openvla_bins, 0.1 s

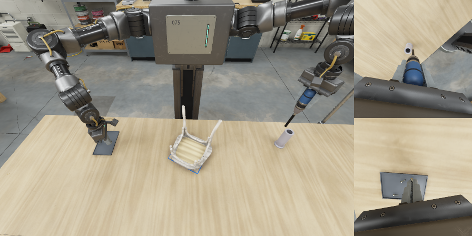R -340 117 797, 10 68 73, 28 69 -67, 2. L 500 -63 632, 2 67 74, -45 -65 61, 35. Base. Camera 713, -2 -67 -74

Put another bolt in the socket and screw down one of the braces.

146 125 124 127 146 119 0 113 120 133 128 133 133 0 128 128 128
